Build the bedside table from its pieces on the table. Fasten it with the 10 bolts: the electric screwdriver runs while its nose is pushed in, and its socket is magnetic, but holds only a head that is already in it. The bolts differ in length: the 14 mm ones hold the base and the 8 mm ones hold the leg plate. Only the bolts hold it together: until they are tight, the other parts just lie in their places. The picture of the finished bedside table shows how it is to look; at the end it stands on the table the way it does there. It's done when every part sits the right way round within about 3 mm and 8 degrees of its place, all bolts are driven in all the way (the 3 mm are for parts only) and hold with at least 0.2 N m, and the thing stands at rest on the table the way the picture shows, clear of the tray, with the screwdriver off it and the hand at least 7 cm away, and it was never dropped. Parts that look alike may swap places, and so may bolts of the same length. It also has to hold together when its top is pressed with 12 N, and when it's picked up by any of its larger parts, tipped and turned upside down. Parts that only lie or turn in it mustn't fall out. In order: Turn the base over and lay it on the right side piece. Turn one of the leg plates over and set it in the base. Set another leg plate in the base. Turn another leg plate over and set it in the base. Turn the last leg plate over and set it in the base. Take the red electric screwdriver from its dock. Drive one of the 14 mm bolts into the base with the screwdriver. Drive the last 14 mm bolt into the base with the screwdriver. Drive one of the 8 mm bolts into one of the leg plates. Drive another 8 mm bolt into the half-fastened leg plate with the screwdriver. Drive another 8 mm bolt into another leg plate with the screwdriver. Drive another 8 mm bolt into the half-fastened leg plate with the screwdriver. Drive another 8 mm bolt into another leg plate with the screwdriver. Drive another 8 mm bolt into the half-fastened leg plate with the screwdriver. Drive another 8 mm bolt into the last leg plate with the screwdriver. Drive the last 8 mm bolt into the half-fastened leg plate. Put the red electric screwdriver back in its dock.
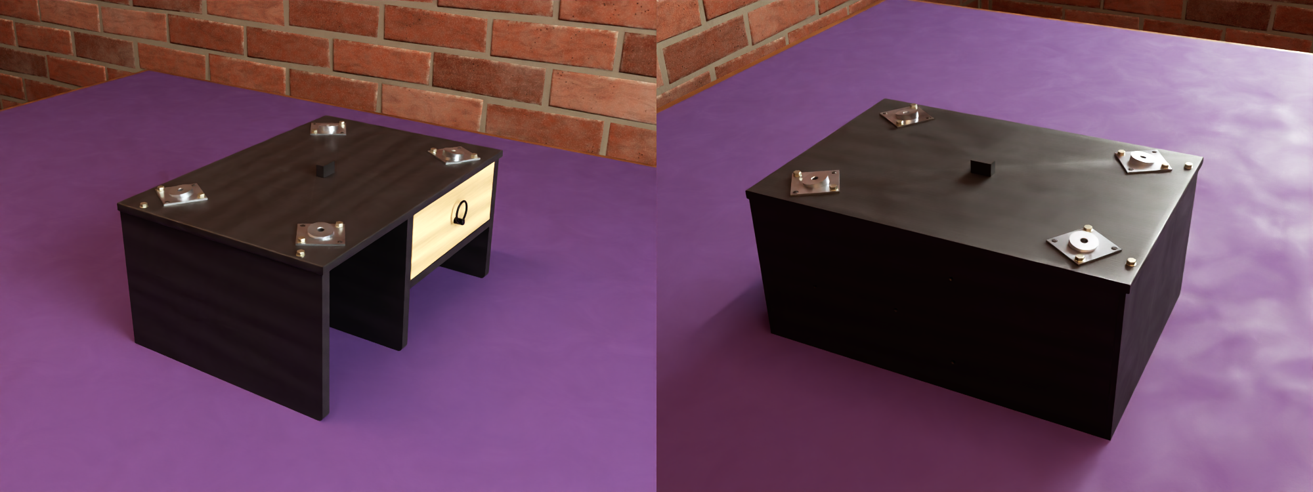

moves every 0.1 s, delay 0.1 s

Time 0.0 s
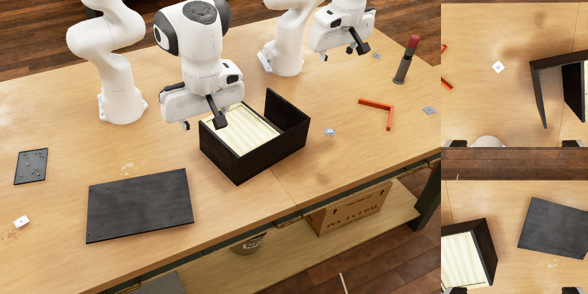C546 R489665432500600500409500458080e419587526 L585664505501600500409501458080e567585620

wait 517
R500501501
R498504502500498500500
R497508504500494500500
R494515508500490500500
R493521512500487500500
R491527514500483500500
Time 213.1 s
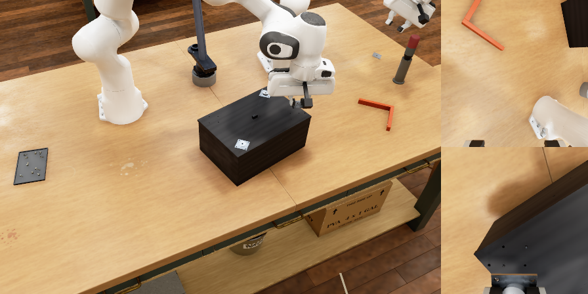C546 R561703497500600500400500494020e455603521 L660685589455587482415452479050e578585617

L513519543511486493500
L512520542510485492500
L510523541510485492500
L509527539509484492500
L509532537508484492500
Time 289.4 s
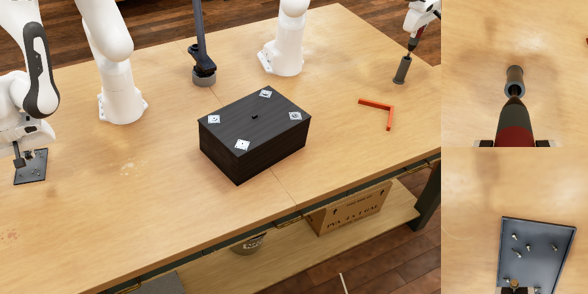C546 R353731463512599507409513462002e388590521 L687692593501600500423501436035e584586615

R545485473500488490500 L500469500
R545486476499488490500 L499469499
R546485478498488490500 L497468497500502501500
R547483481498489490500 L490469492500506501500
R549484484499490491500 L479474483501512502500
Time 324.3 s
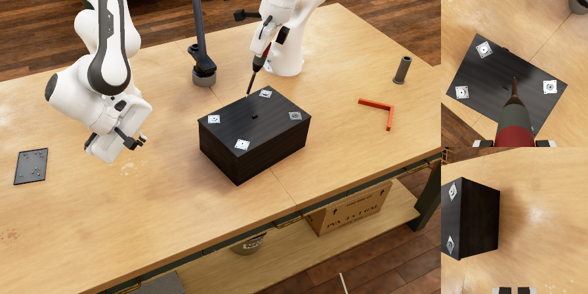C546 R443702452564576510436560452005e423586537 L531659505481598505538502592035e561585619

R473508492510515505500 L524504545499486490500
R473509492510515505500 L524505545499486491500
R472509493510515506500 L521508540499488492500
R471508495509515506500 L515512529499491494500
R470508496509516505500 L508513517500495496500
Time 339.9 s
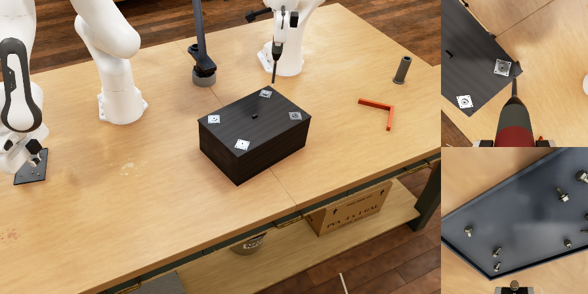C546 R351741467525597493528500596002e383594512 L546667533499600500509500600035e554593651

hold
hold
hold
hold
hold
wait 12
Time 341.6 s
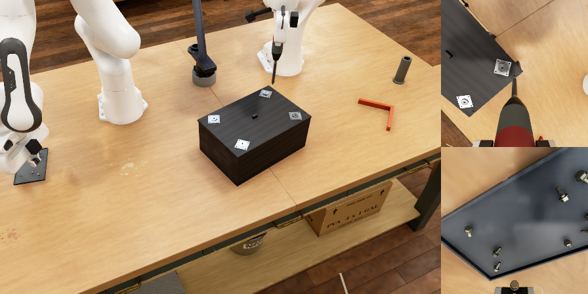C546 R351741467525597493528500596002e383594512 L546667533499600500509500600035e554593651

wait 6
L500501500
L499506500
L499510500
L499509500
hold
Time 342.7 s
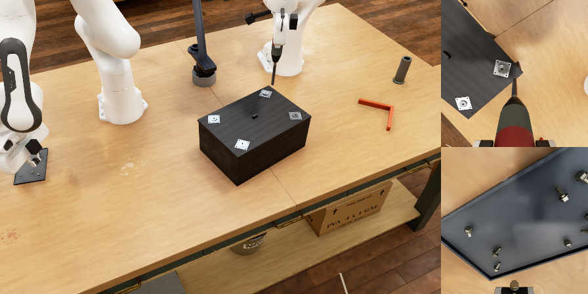C546 R351741467525597493528500596002e383594512 L545670533499600500509500600035e554593650

hold
hold
hold
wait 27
R500497500
R501494499500499500500
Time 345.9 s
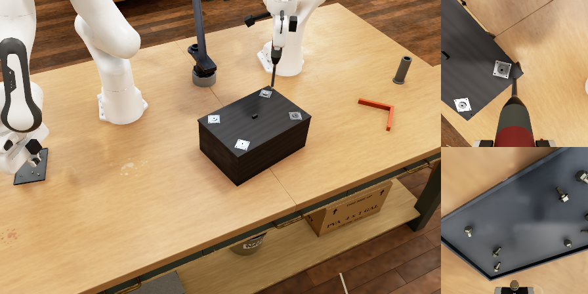C546 R351741467525597493528500596002e383594512 L545671533499600500509500600035e554593650

R505490494499494500500
R510488490498489499500
R515487486497485499500
R518488485496483499500
R519488484496482498500 L500501500
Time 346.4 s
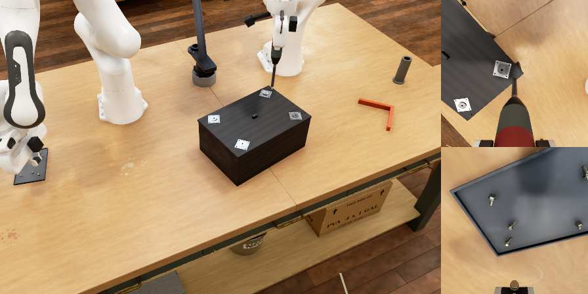C546 R357735462527596494508504600002e388592515 L545671533499600500509500600035e554593650

R518488485496481498500 L500502500
R519489486496481498500 L500504500
R521489486495482498500 L500505500
R522490487495482498500 L500505500
R521490487495482498500 L499504500
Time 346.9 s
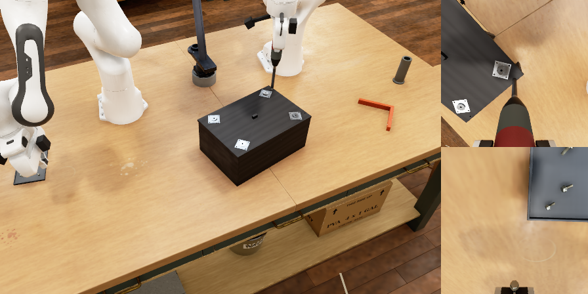C546 R367729455532595497474512596002e393590517 L545673533499600500509500600035e554593649

R523492488495482498500
R525491490495482498500 L500504500
R527490491495482498500 L500504501
R528489491495482498500
R529490492495482497500 L500503501
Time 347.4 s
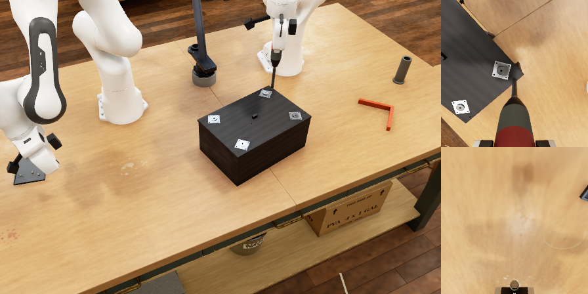C546 R379724450535594499448521583002e397589519 L545673533500600500509500600035e554592649

R528489493495482497500
R529489494495482497500
R530489495494482497500 L500503500
R530490496494482497500
R529490496494482497500
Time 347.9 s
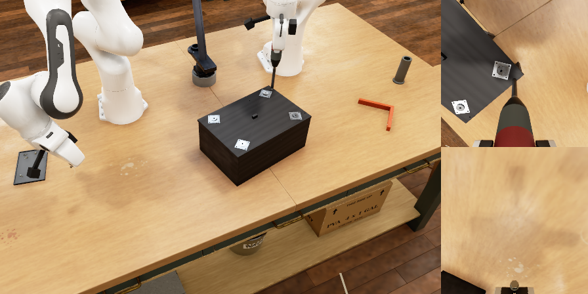C546 R394719447540592502425531559002e402587522 L545673533499600500509500600035e554592649

R530489496494482497500 L500503500
R531489498494483497500
R531489499493483497500
R529490500493482496500 L500503501
R529490501493482496500
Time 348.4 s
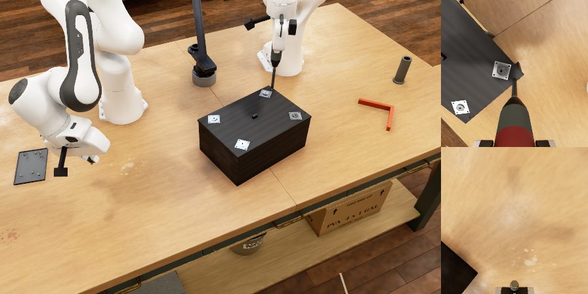C546 R411713446543590505412541524002e408586527 L545674533499600500509500600035e554592649

R529490502494483496500 L500503500
R530490503493483497500
R529490504493483496500 L500503500
R529490505493483496500
R528490506493483496500
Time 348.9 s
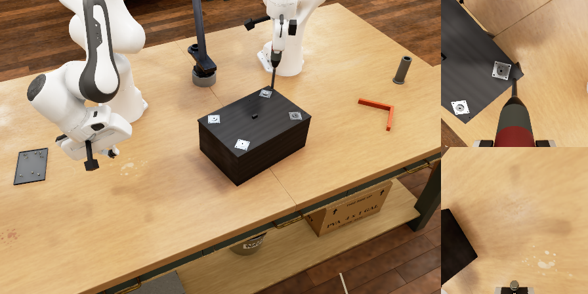C546 R425708447547588508412547493002e411585532 L545674533499600500509500600035e554592649

R527490507493483496500 L500503500
R526489506492483496500
R525488506492484495500 L500503501
R525488507492484495500e508500513 L500503501
R525489508492483495500
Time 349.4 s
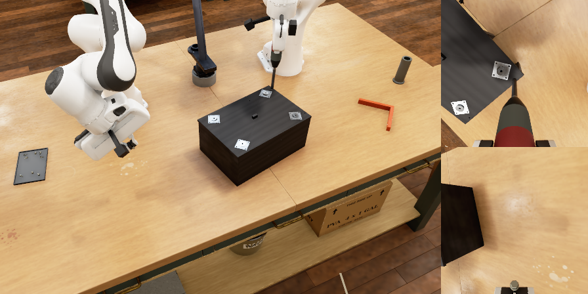C546 R440702451551585511425550457002e415585539 L545674533499600500509500600035e554592649

R524490508492483496500 L500504500
R524490509492484495500
R524489509492484495500
R523490508491484495500
R523490507491484495500 L500504500
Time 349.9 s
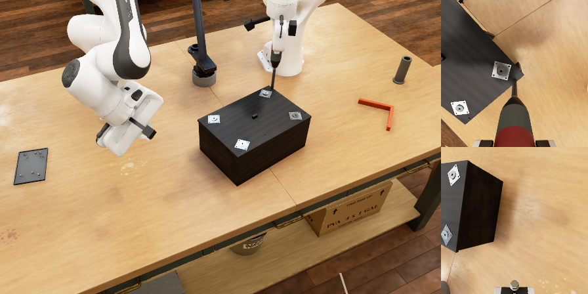C546 R453697455554583514446546430002e417585545 L545674533499600500509500600035e554592649

R523491507491484495500
R523491507491484495500
R522490506491484494500
R521489504491485494500
R522489504491485494500 L500503501
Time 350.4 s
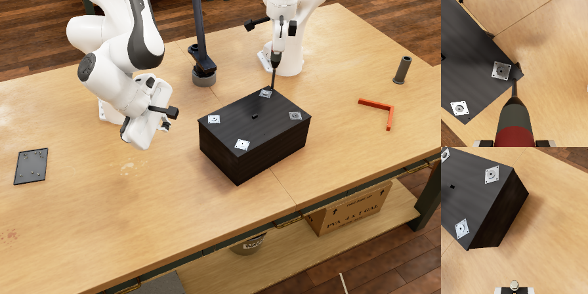C546 R463692458557581516471538412002e417585548 L545675533499600500509500600035e554592648

R523491504491485495500
R526495505491485495500
R529499506491485494500
R527505507493489496500
R521511506496494498500
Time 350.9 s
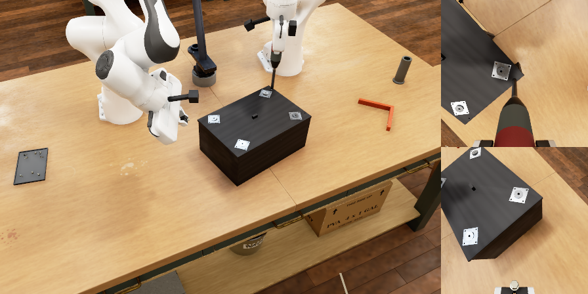C546 R478690461560578519501523403002e417585547 L545675533499600500509500600035e554592649

R514511504499498499500
R508508502
R503504501
hold
hold
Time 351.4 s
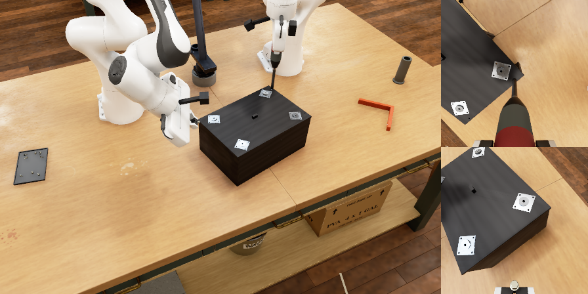C546 R482693463560578519503522403002e417585543 L545675533499600500509500600035e554592649

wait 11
L500500501
L500496500
L499489499
L496482493501498502500
L491476480501493504500e498494482
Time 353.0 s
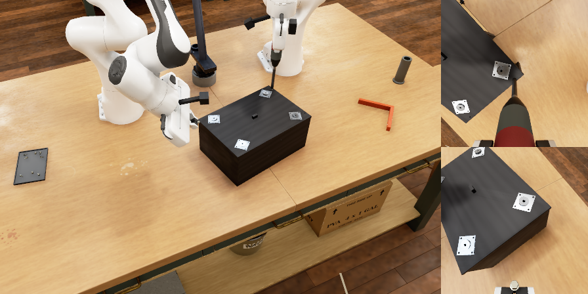C546 R482693463560578519503522402002e417585543 L544671532498600500508500600035e555592649

L486478466503489506500
L482482457504487507500
L480485453504486508500
L479485451504486509500
L479484450505486509500
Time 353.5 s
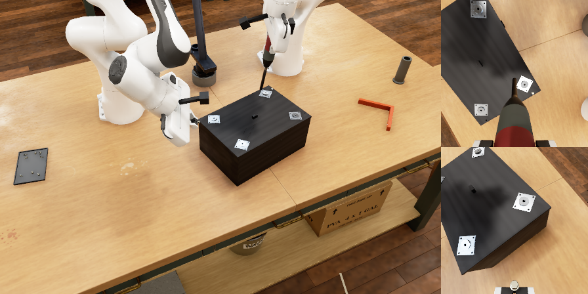C546 R482693463560578519503522402002e417585543 L537662513488599504488494599035e556587631

L479483451506485508500
L480483451506485508500
L479484451506486508500
L480486450506486508500
L480486450507486508500
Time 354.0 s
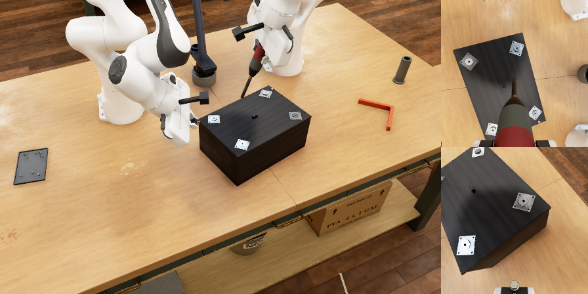C546 R482693463560578519503522402002e417585543 L525653485471595510462478590035e567588596

L480486450507486508500
L480485450508487507500
L479484451508487507500
L479486452508487507500
L479492459507489507500
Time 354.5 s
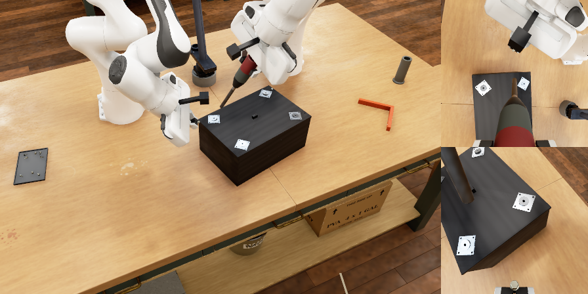C546 R482693463560578519503522402002e417585543 L514646460457589515444461573035e571603566

L481504474506493505500
L485510489503496503500
L490510498
L495505501
hold
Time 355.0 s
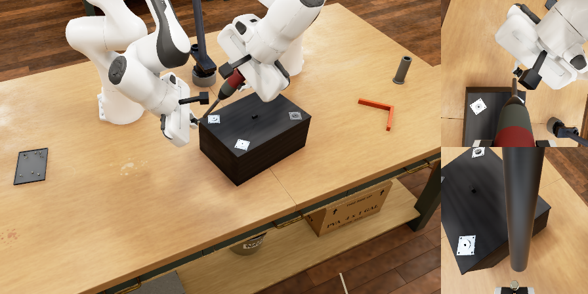C546 R482693463560578519503522403002e417585543 L507650453451586517441454567035e569611558

L500499500
hold
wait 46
L499500501
L496504502
L493509504e493496504
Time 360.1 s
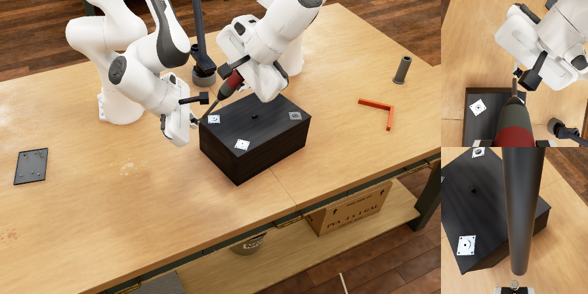C546 R482693463560578519503522403002e417585543 L507650453451586516441454567035e569610559

L492512504e488494506
L494509503
R500499500 L498504502
hold
hold
